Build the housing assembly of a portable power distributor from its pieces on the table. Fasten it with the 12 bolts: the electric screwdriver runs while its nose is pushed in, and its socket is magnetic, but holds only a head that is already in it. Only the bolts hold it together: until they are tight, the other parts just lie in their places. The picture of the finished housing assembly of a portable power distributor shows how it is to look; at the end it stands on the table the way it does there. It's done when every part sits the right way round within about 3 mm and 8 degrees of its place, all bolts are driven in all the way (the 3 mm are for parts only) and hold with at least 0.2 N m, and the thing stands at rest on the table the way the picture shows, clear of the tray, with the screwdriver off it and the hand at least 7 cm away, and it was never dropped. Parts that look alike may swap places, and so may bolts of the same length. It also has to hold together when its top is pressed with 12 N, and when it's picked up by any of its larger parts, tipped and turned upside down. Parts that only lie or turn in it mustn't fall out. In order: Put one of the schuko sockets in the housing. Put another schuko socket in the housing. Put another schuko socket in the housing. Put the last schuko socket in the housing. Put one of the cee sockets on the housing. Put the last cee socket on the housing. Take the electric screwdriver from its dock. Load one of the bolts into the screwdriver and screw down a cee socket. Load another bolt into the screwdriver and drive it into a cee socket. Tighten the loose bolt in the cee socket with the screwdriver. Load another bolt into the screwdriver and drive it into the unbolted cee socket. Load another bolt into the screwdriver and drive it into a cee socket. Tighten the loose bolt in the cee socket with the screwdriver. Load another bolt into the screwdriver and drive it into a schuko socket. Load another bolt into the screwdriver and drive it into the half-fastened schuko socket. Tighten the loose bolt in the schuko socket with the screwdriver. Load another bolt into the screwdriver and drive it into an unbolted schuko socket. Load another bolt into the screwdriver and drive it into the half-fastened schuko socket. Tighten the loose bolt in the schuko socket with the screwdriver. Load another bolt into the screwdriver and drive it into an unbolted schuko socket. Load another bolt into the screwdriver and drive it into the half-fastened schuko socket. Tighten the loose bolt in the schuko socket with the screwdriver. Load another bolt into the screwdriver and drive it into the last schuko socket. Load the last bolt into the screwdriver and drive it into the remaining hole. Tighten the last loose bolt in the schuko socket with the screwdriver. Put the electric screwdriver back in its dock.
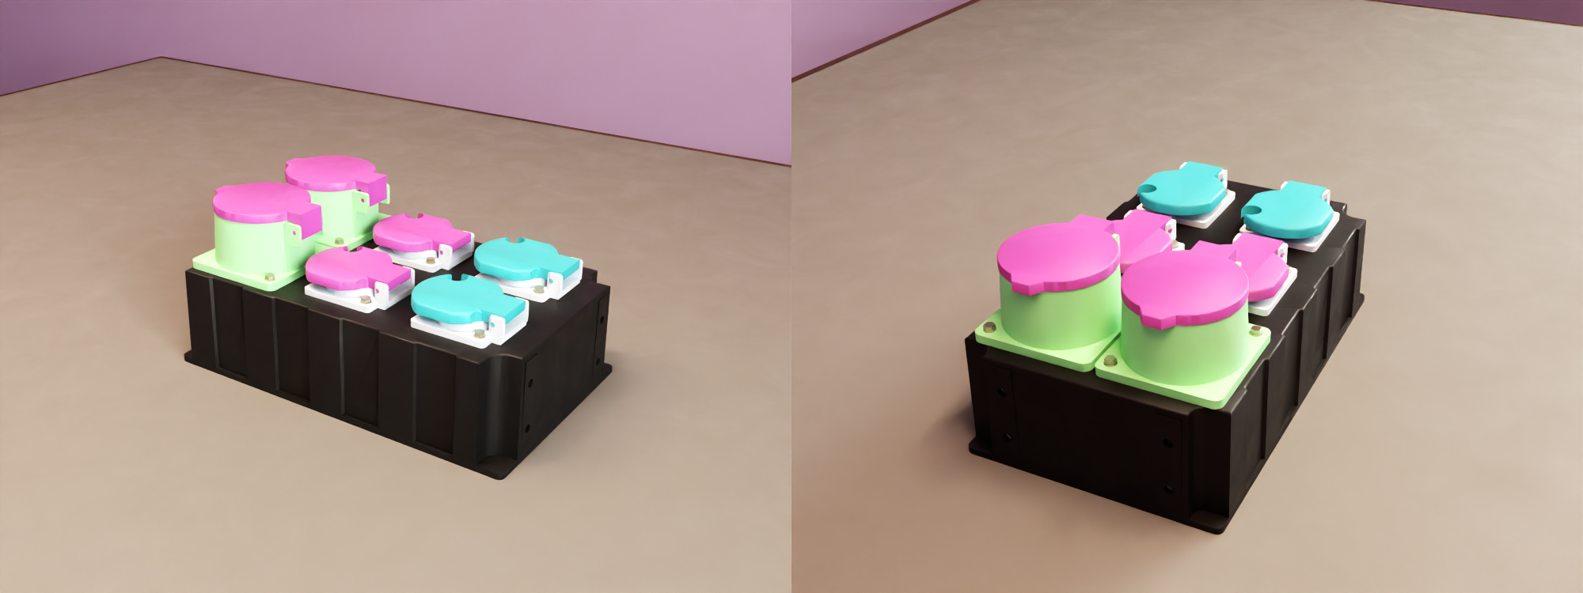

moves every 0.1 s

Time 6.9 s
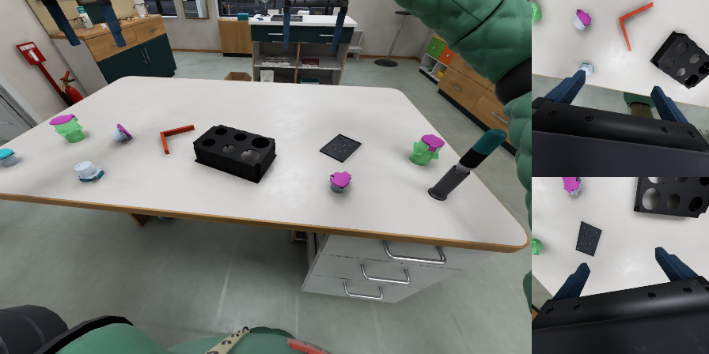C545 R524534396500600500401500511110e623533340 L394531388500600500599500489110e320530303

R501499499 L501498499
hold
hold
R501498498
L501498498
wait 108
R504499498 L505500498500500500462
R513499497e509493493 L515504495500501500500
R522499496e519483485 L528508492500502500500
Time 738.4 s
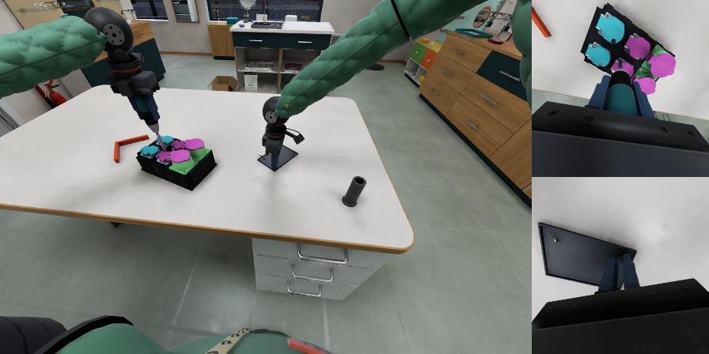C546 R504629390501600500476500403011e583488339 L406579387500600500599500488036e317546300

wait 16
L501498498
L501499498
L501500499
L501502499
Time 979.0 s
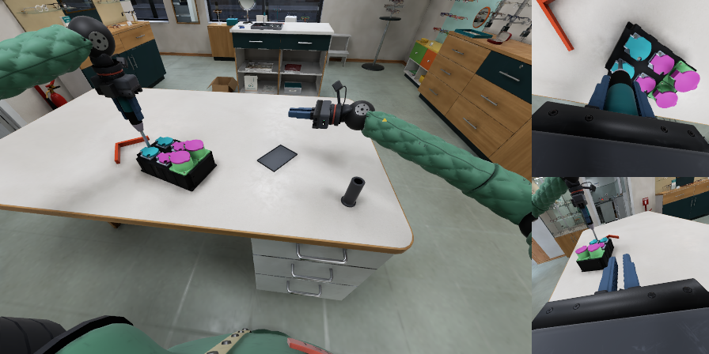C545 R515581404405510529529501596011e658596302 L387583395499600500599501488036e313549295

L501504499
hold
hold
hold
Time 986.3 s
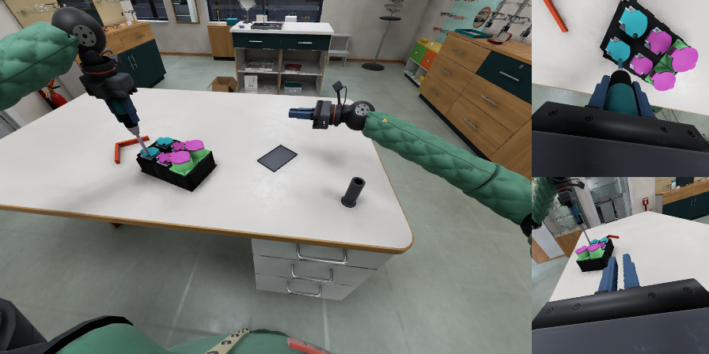C545 R515582403405510529529501596011e659596302 L392579382499600500599501488036e312561292

L501507499
L501504500
L501501500
L500499499
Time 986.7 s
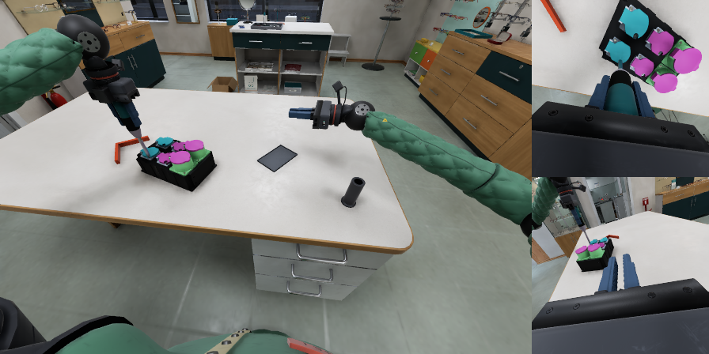C545 R515582403405510529529501596011e659596302 L392581383499600500599501488036e312562292

L500498498
L500498497
L501497497
L502496498
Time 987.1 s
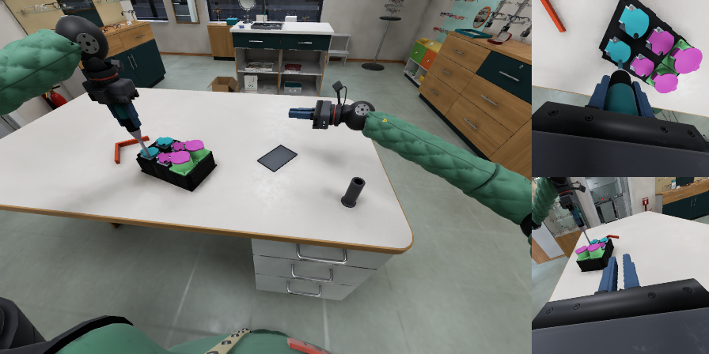C545 R515582403405510529529501596011e659596302 L392582382500600501599500488036e312562291

L503496499
hold
L502496500
L501497500
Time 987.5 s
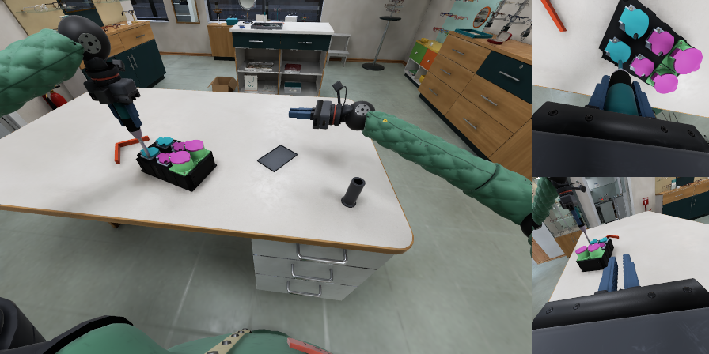C545 R515582403405510529529501596011e659596302 L392582382499600500599501488036e312562292

L500497499
L500497498
L500499498
L501501498
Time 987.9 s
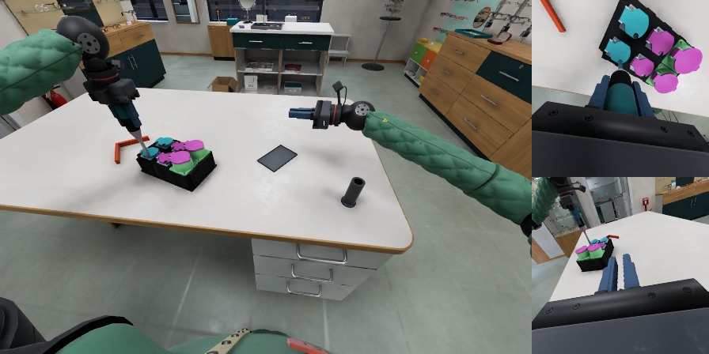C545 R515582403405510529529501596011e659596302 L392582382500600501599501488036e312562291

L501502499
L501502499
hold
hold
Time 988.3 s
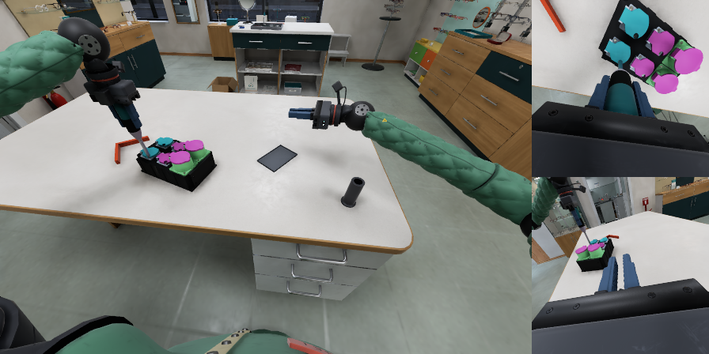C545 R515582404405510529529501596011e659596302 L392582382499600501599501488036e312562291

L501499499
L501497499
L501497499
hold
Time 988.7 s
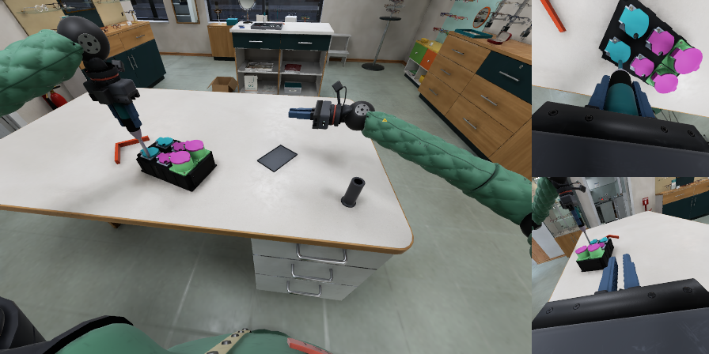C545 R515582403405510529529501596011e659596302 L392582382499600500599501488036e312562292

hold
hold
hold
hold
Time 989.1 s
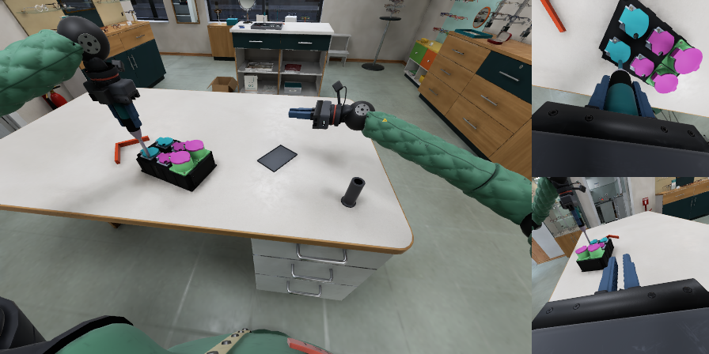C545 R515582403405510529529501596011e659596302 L392582382499600500599501488036e312562292

hold
hold
hold
hold
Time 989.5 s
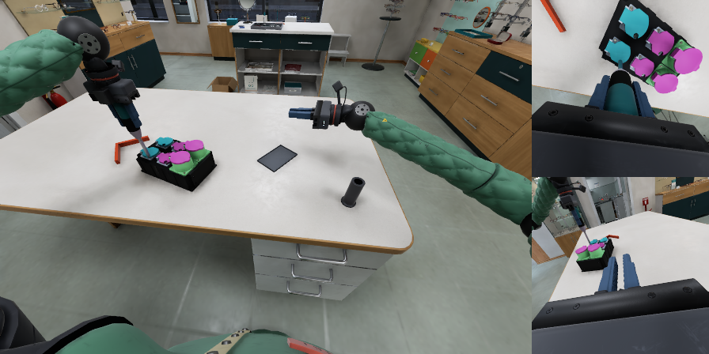C545 R515582403405510529529501596011e659596302 L392582382499600500599501488036e312562292

hold
hold
hold
hold
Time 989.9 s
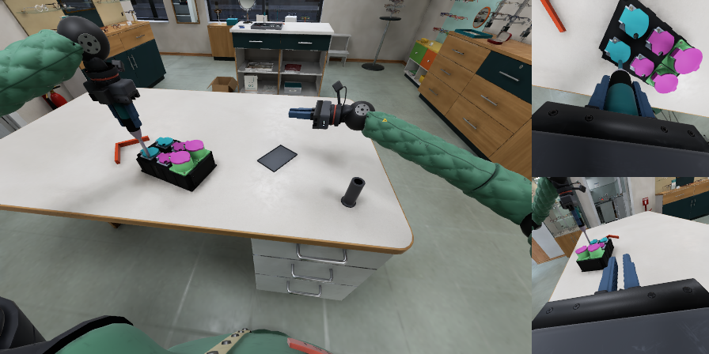C545 R515582403405510529529501596011e659596302 L392582382499600500599501488036e312562292

hold
hold
hold
hold
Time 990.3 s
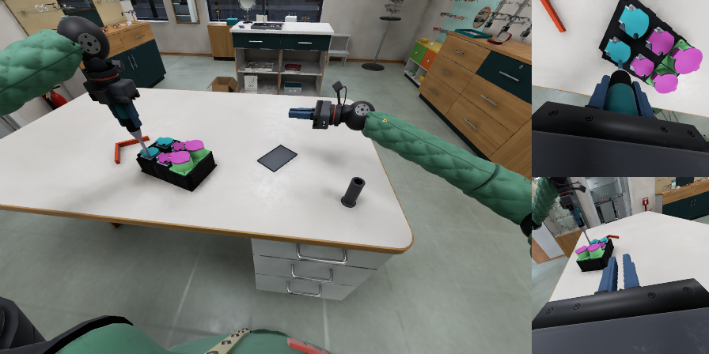C545 R515582403405510529529501596011e659596302 L392582382499600500599501488036e312562292

hold
hold
L501499499
L501501499
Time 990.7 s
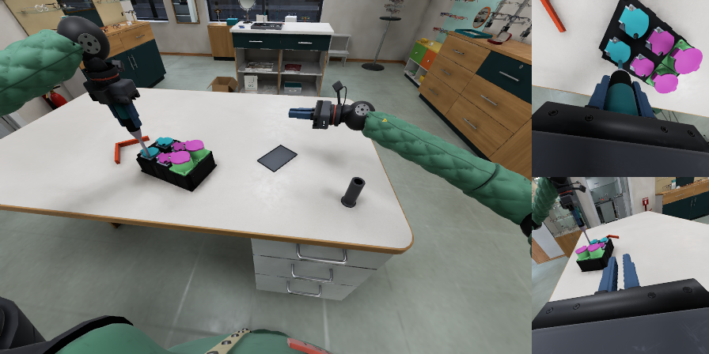C545 R515582403405510529529501596011e659596302 L392582382499600500599501488036e312562292

L501502499
L501502499
L501502499
hold
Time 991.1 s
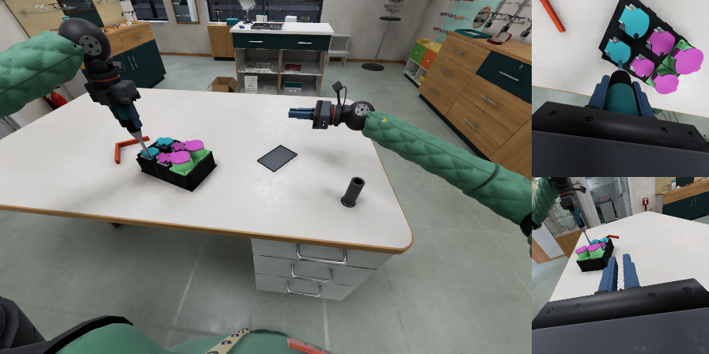C545 R515582404405510529529501596011e659596302 L392582383499600500599501488036e312562292

L501502499
hold
L501502498
L501502499
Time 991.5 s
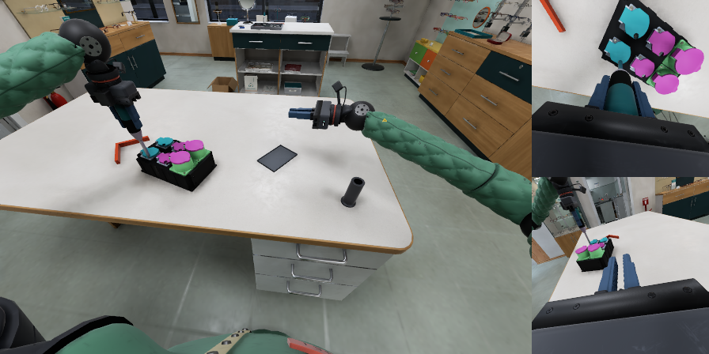C545 R515582404405510529529501596011e658596302 L392583383499600501599501488036e312562292

L501503499
hold
hold
hold
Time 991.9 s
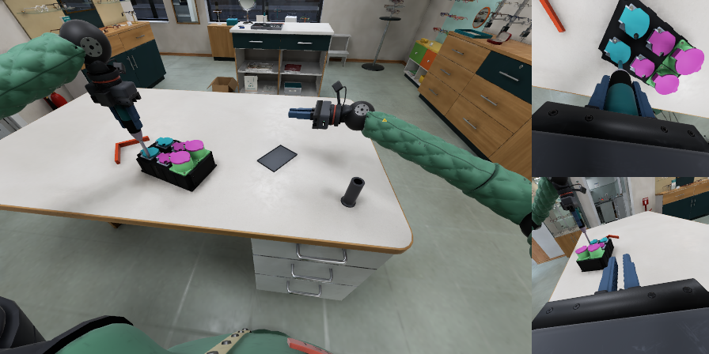C545 R515582404405510529529501596011e658596302 L392583383499600500599501488036e312562292

L501503499
hold
hold
hold
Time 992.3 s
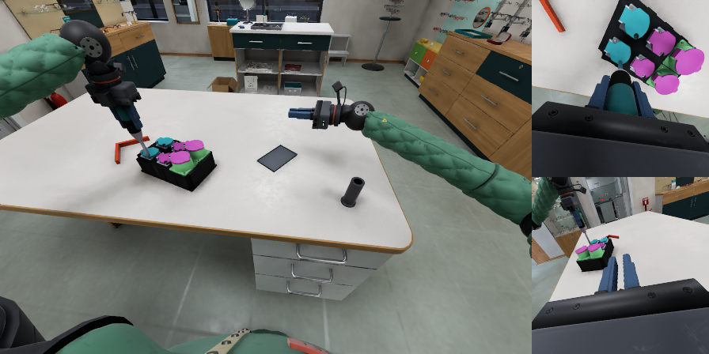C545 R515582404405510529529501596011e658596302 L392583383499600500599501488036e312562292

L501503499
hold
L501503499
hold
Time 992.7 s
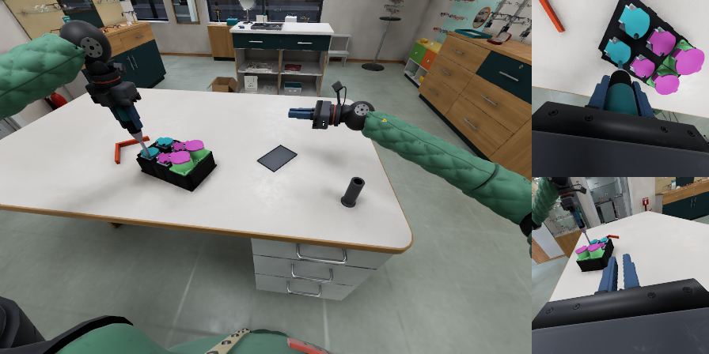C545 R515582404405510529529501596011e658596302 L392583383499600500599501488036e312562292

hold
L501503499
hold
hold
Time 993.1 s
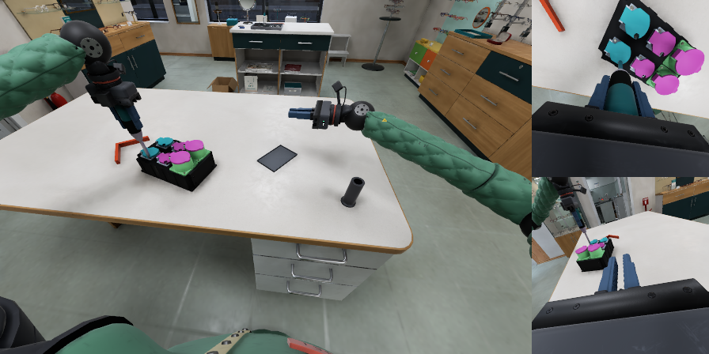C545 R515582404405510529529501596011e658596302 L392583383499600500599501489036e312562292

L501504499
hold
L501503499
hold
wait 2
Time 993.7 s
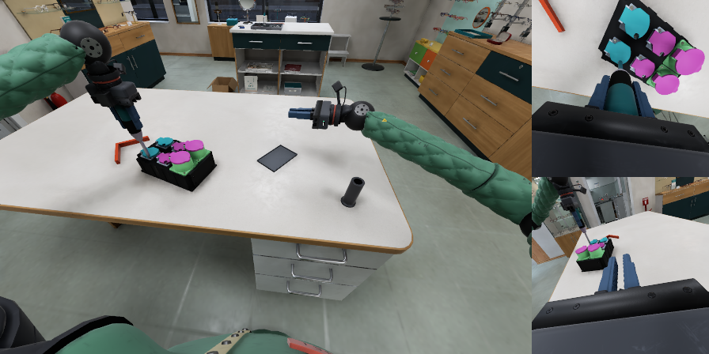C545 R515582404405510529529501596011e658596302 L392583383499600500599501488036e312562292

hold
Le509537511
hold
hold
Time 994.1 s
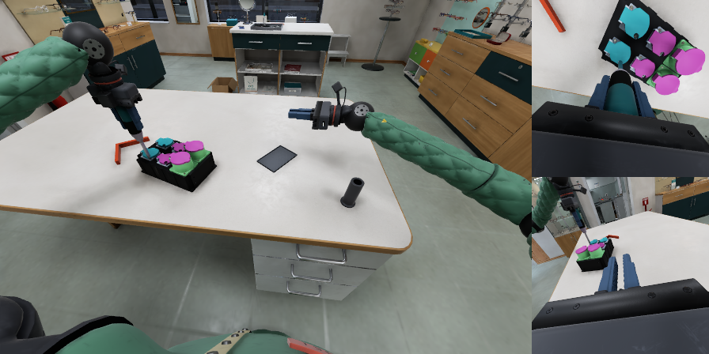C545 R515582404405510529529501596011e658596302 L392584383499600500599501488036e313569294

hold
hold
hold
hold
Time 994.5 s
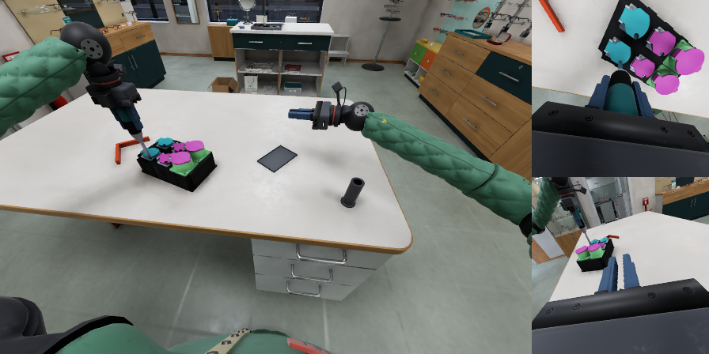C545 R515582404405510529529501596011e658596302 L392584383500600500599500488036e313571293

hold
hold
hold
hold
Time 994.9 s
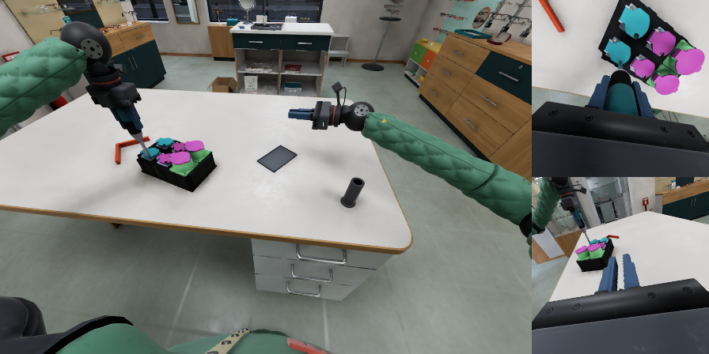C545 R515582404405510529529501596011e658596302 L392584383499600500599501488036e313571294

hold
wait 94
R501499499500500500540
R505499506500500500540 L501494499e502497505
R512499517500500500540 L502481499e502490508
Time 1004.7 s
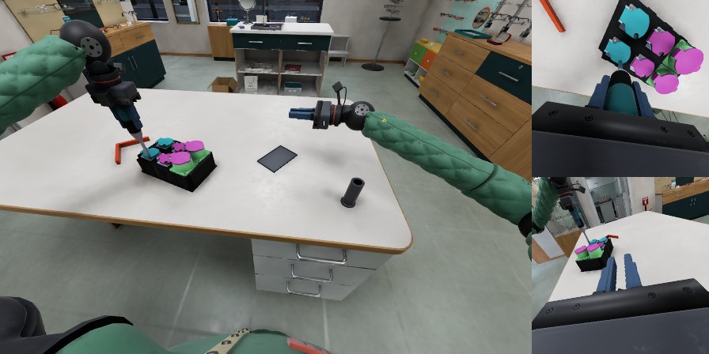C545 R516583406405510529529501596026e658597302 L392583383500600500599500488036e314570294

R518499527500500501540 L507470498e504487513
R523499533500500501534 L515463496e507485519
R523498533 L528467493e509482522
R519499528 L538476491e512482526
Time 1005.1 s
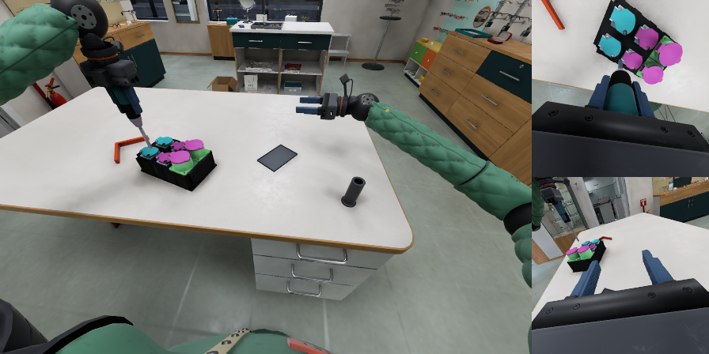C545 R525582419405509528529501596071e655599305 L400570381499600500599501488036e315562299

R513499519 L544483490e514482527
R508499512 L548485489e516480529
R504496506e494501506 L549486488e518481531
L549490488e520483532
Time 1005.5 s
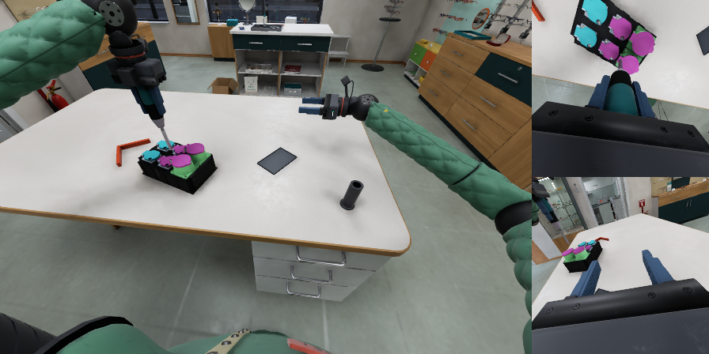C545 R528584424405509529529501596071e652600306 L420567376499600500599501488036e321555309

Re498507506 L550490489e523486534
L551489490e524478532
R501502498 L550496488e525483532
L550494489
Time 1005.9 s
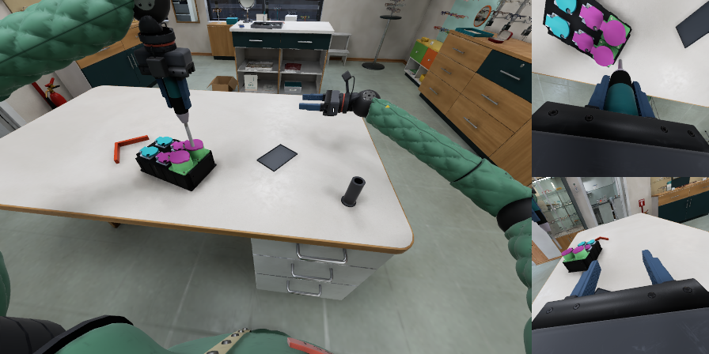C546 R528582424405509529529501596071e652599307 L438562373499600500599501488036e330545322

L550496488
L550500487e532487532
L551498489e534478530
L551497489
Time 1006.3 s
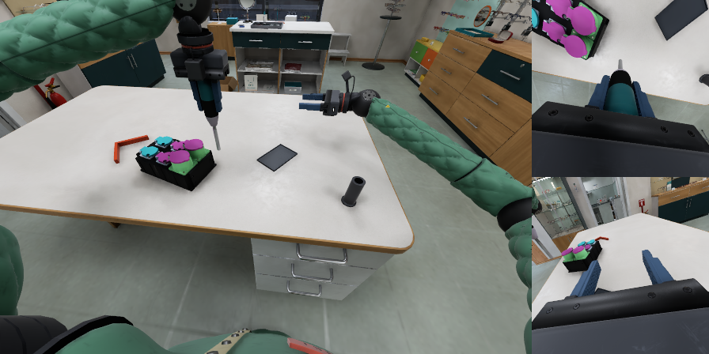C546 R528581424405509529529501596071e652599307 L462562368499600500599501488036e343537335

L551496489e540490533
L550498489
L550497490
L549498491
